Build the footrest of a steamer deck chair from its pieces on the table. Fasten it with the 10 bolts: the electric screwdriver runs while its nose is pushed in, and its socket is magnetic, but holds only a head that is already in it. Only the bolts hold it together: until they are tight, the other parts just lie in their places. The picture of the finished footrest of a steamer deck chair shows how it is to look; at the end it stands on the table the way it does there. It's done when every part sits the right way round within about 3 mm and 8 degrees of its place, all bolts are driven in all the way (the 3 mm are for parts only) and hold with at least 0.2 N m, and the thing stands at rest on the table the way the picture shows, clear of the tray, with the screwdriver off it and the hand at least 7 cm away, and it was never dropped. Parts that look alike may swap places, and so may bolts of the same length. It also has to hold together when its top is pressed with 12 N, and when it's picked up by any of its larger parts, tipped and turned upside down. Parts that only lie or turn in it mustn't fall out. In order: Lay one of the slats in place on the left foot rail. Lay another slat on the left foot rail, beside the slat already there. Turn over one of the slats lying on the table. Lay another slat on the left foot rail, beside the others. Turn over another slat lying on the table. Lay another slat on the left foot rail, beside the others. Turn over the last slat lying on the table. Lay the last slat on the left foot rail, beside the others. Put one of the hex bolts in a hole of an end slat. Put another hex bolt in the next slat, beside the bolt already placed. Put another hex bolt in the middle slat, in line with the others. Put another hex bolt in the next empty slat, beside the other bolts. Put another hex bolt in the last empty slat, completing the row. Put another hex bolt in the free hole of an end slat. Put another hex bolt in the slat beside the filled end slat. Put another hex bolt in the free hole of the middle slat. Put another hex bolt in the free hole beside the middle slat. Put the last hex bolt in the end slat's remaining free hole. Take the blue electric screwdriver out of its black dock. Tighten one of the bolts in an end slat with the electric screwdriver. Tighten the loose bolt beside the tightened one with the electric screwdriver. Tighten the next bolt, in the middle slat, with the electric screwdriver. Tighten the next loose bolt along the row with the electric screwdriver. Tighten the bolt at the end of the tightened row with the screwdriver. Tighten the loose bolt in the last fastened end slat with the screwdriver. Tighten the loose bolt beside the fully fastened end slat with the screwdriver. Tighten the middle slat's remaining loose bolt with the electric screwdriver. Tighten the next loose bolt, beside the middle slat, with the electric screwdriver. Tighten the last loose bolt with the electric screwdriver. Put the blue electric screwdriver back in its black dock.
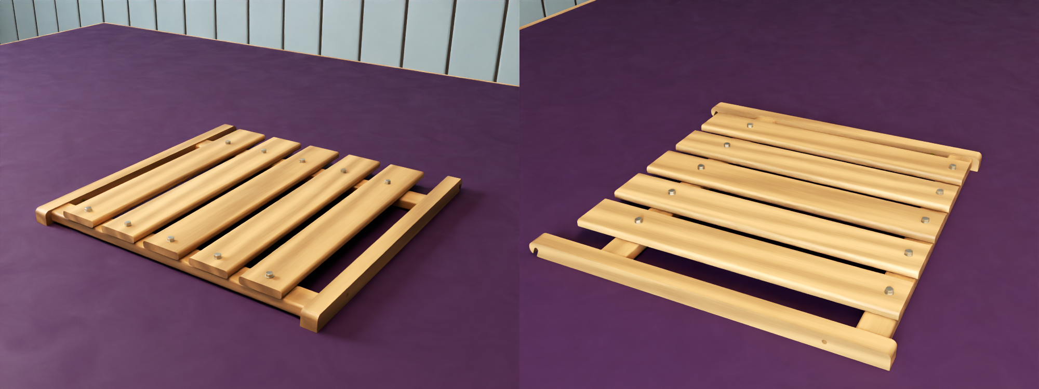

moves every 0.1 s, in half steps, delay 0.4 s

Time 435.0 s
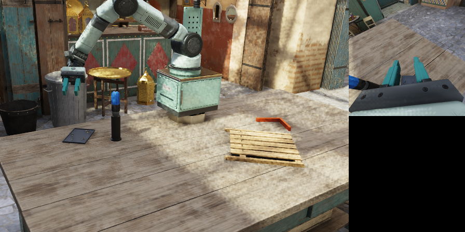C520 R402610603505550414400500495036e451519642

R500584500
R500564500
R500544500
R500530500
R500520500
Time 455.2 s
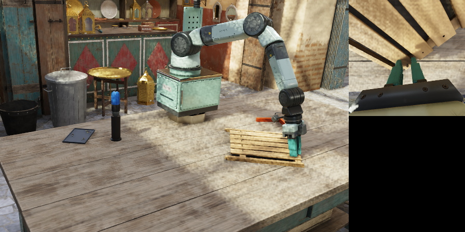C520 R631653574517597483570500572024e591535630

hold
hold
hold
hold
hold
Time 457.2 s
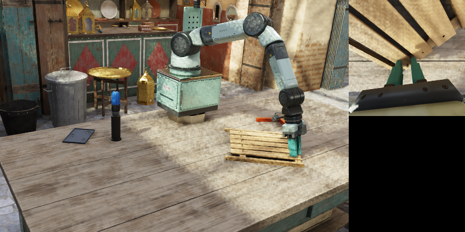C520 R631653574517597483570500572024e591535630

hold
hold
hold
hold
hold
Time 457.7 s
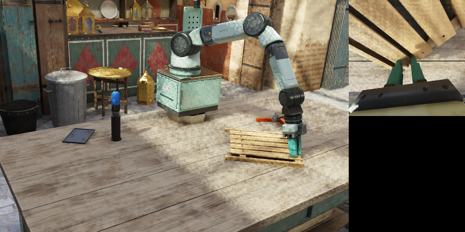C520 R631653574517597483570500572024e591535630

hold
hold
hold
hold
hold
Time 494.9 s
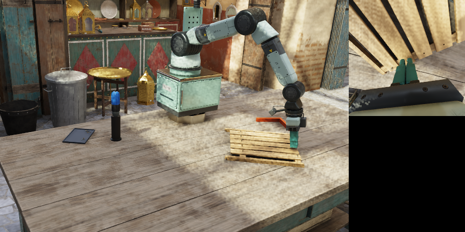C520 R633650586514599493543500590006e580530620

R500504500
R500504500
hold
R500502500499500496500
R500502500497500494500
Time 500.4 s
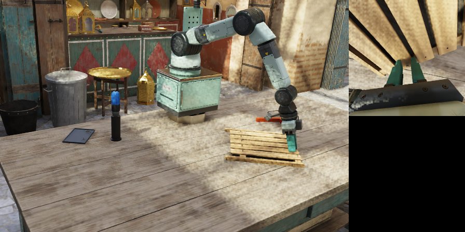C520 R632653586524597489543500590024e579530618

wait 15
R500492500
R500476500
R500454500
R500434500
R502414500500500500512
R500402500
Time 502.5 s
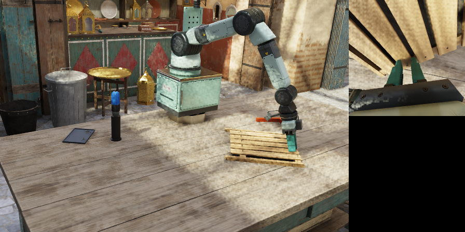C520 R632653586524597489543500590024e578530619

R498394500
R498388498
R498388500500500502500
R496388499
R476400495501506504500
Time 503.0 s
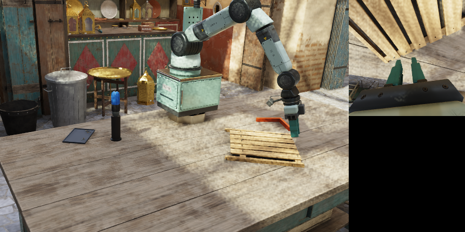C520 R632634587524596489543500590032e573516623

R446422484505514507500
R417450474507522511500
R397478468508528513500
R389496467510530515500
R389500467512530516500
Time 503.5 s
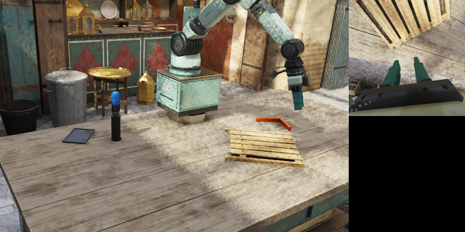C520 R630606586522597488544500590036e563500631

R391500467512530514500
R389500467513530512500
R389500467513530512500
R388500466513530512500
R389500469514530512500
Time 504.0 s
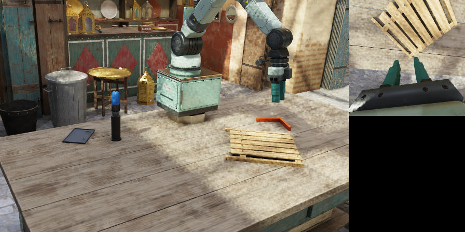C520 R604599578509599493564500576036e554494632

R393500471515530510500
R391500471515530510500
R391502471515530508500
R393502471515530508500
R395500470515530506500
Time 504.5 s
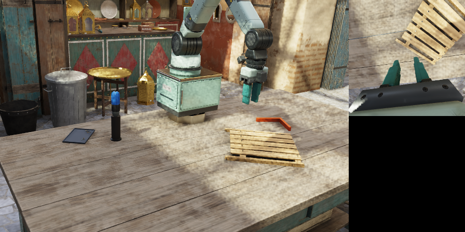C520 R575599570498600504583500556036e545494627

R395498468517530506500
R395498470518530504500
R391498471518530504500
R392498477516530502500
R395500488516532502500
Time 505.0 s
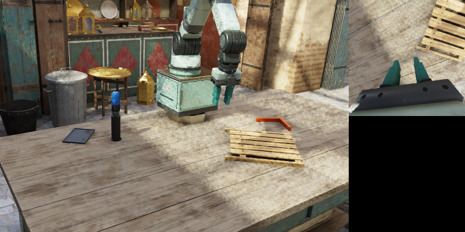C520 R547599562494598519595500531036e536498619

R393500498516534500500
R393500512516534500500
R396498524514534500500
R398498539514534498500
R402500551512534498500
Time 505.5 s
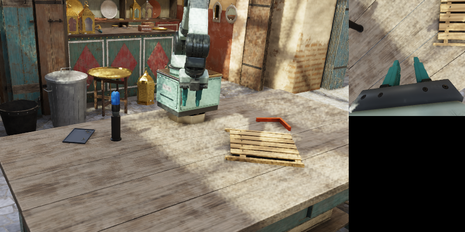C520 R519598556499594535600500504036e524508609

R409500558510534497500
R412500567508534497500
R416500569509532495500
R420498568509530495500
R416498567509532495500
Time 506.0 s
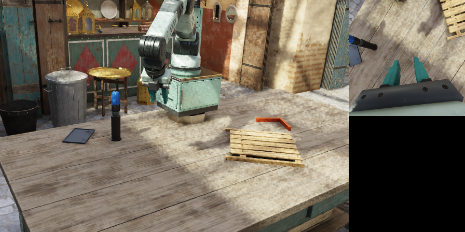C520 R492598564513588545596500473036e509512607

R418498568509532495500
R416498569509532495500
R416498569507532495500
R416500569507532495500
R416500565507532493500
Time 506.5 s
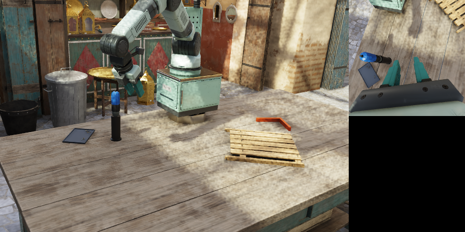C520 R470598581530584545584500445036e494509613

R414500569507532493500
R416498567505532493500
R416498567505532493500
R416498565505532493500
R416504567505532493500
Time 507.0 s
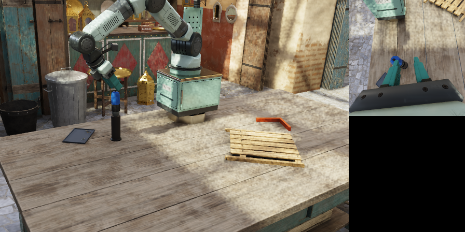C520 R448598599547579539564500423036e478512619

R421514564503530492500
R432540553503526492500
R457574533501516494500
R477600517500508498500
R491610505
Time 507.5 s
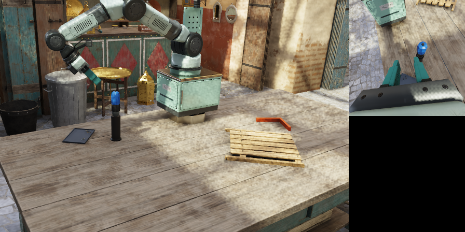C520 R426597617562574527539500408036e459522629

R498614500
R502612498
R502606498
R500598500
R498582500
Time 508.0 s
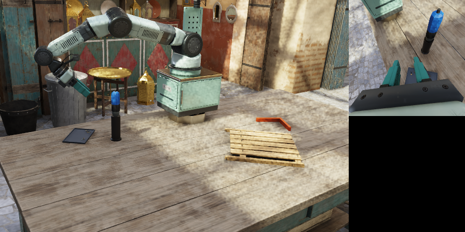C520 R415617625568571519526500403036e446540635

R500562500
R500544500
R500528500
R500516500
R500510502
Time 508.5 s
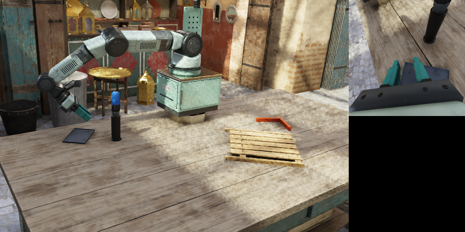C520 R415643625568571519526500404036e442560635

R498506500
hold
R500500500
hold
hold
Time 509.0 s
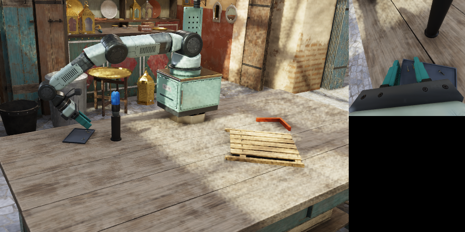C520 R415651625568571519526500404036e442566636

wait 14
R500502500500500500472
R500506500
R500508500500498500500
R502510500
R502512500
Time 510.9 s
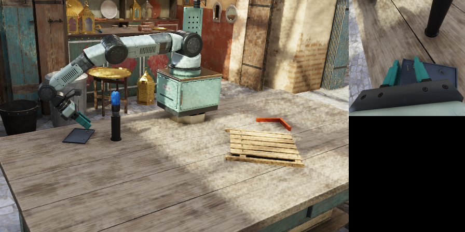C520 R415651625568571519526500404036e441567636

R502512502
R502510502
R502508500
R502508500
R502508500
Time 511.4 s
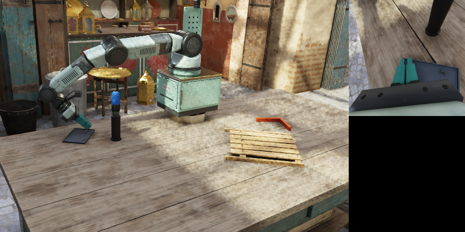C520 R415653625568571519527500404006e442569636

R500506500
R500504500
R500504500
R502506500
R500500500
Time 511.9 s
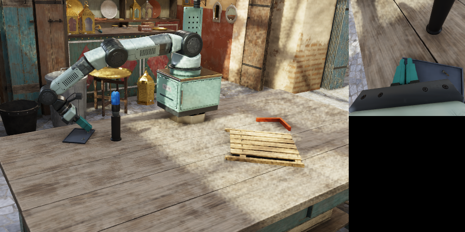C520 R416655626568571519527500404006e442570636

hold
hold
hold
hold
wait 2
R502500500500500500494
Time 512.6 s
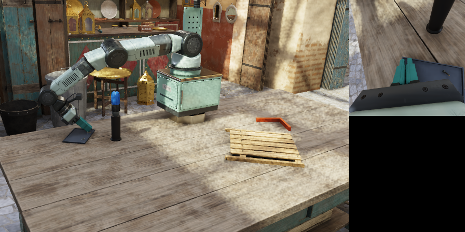C520 R416656626568571519527500404006e441571636

hold
R500500500
hold
hold
hold
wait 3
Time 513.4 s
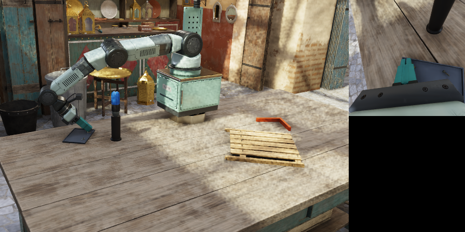C520 R416656626568571519527500404002e442571636

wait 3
R500494500500504500500
R500484498500508500500
R499480496500520500500
R499486494500532500500
R497492492500542500500
R495496489500550500500
R493500489500556500500
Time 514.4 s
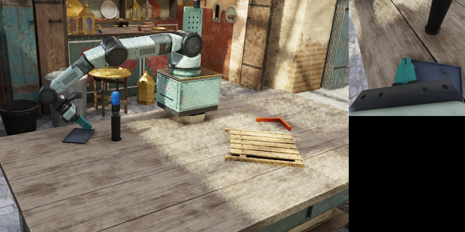C520 R416654625568571516523500403002e441569636

R493500489498558500500
R492498487498558500500
R489498488500558500500
R489500490500558500500
R489500490500558500500
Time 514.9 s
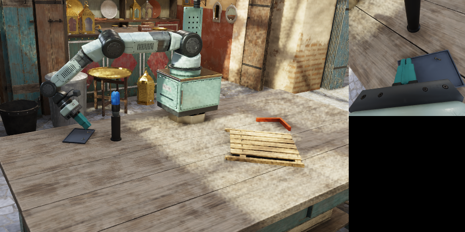C520 R415652623569571487481500402002e438562642

R489500490500552500500
R489500492500546500500
R492504497500538500500
R494506497500528500500
R496510497500518500500
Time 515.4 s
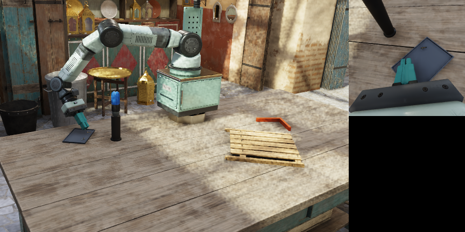C520 R412652620553571453434500425002e436552649

R496514499
R500512500500504500500
R500508500500502502514
R500504500500500502511
hold
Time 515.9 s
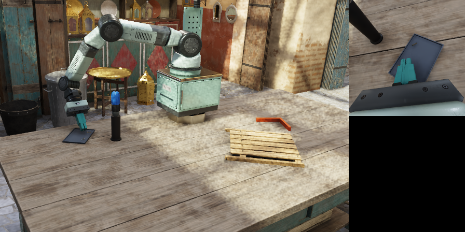C520 R411654619539571441416500445002e436546652

hold
hold
hold
hold
hold
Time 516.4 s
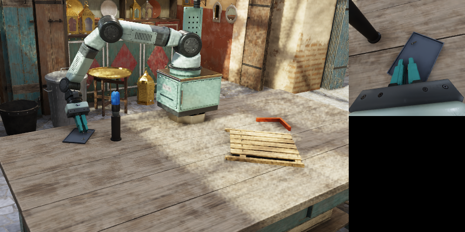C520 R411656619538571441416499446013e435548653

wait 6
R500498500
R500486502500500498500
R498472502498500498500
R493468507487500492500
R488478513478500485523
R488490514474500482500
R492496511478500485500
R495502509483500490500
R495504505489500494500
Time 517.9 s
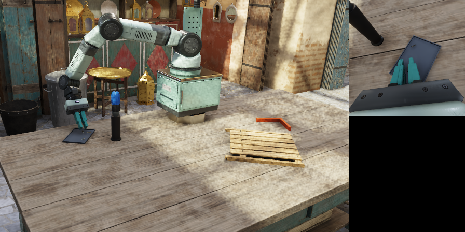C520 R410651619540568438416500446013e435546655

R498506502494500497500
R498506502
hold
hold
hold
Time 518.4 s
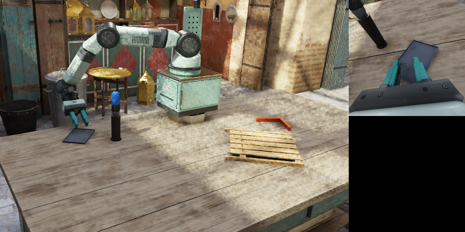C520 R408650622547551428416500445036e431556664

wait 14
R500502500500502500475
R502504500500506500500
R504506499500510500500
R505508497500510500500
R503508496500508500500
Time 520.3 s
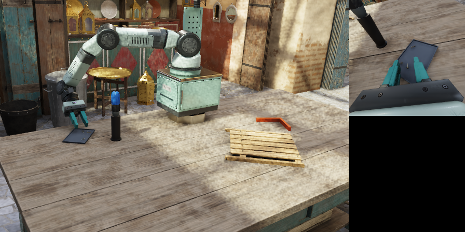C520 R408651622547550428416500445036e431558664

R503508496
R503510496
R503510496
R503508496
R503508496
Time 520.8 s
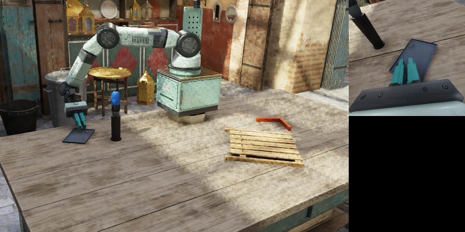C520 R408653622542550424413500451011e431556665

R503508496
R502506498
R500504500
R500500500
hold
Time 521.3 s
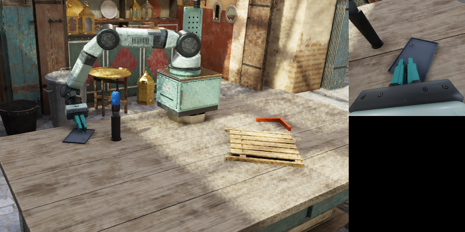C520 R409655621542550424412500452011e431558664

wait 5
R500500500500500500489
hold
hold
hold
hold
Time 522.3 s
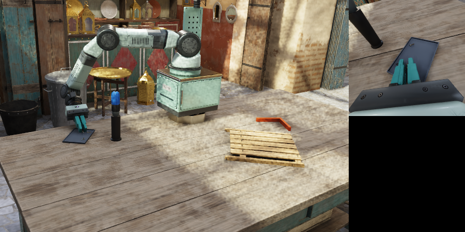C520 R409655621542550424412500452011e431559664

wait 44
R500496500
R500482500
R500462502
R500440502
R500422500
R500406500
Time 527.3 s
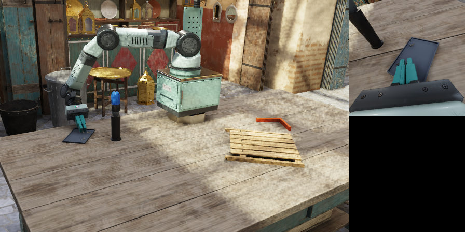C520 R409655621542550424412500452006e431558664

R500394500
R500392500
R500386500
R500388500
R504394499500496498500
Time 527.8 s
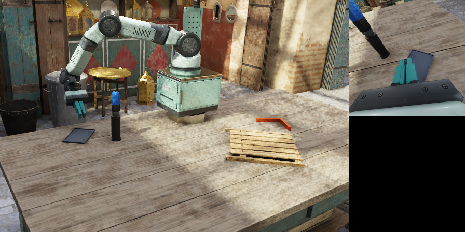C520 R409636621541551424412500452006e433543664

R519396495502490500500
R544410490504480503500
R577440482507466507500
R602474478511454508500
R612494475513448510500
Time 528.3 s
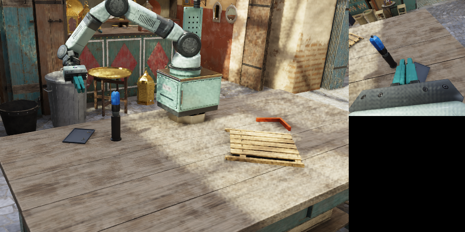C520 R410607621543551425413500451006e442521664

R612504475513446512500
R614506475510446514500
R610506477508446513500
R606504480506448515500
R608504478506446515500
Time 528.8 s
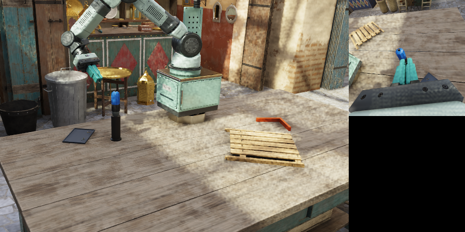C520 R433596616561560448435500424006e454506657

R604502480504448515500
R606502476504448517500
R604502478502448518500
R606502476500446516500
R602500476498448516500
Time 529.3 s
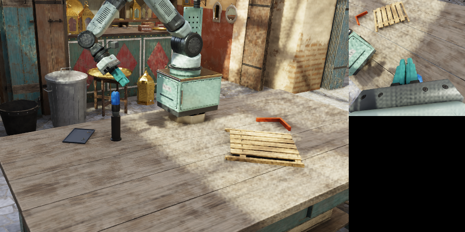C520 R461598610569571485478500402006e469497645

R601500473496448516500
R603500474494448515500
R602500476494448515500
R602500478492448515500
R604500480490448513500
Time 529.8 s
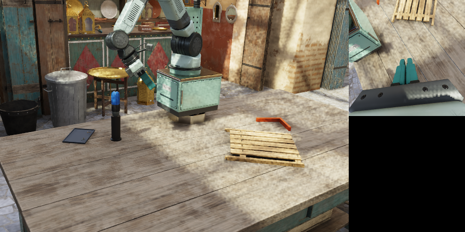C520 R488598603557581515525500403006e487491638

R603502482488448511500
R601502484488448511500e551494495
R602502490486448510500
R602502494485448508500
R603502498485448506500
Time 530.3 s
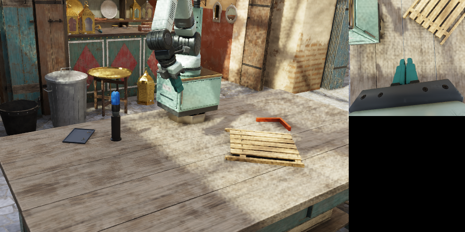C520 R515598597534589531568500426006e505487634

R609502499485448506500
R609500501483448504500
R607500500484448502500
R609500503484446500500
R607502502484448500500
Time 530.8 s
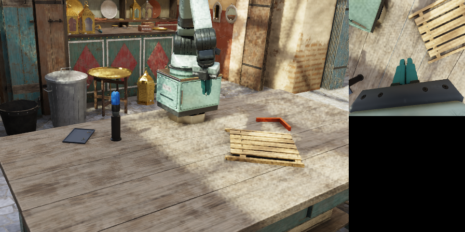C520 R543599595511595530594500467006e520486633

R611500503482448498500
R611500501482448496500
R609500501485448494500
R609500501485448494500
R613500503485448492500
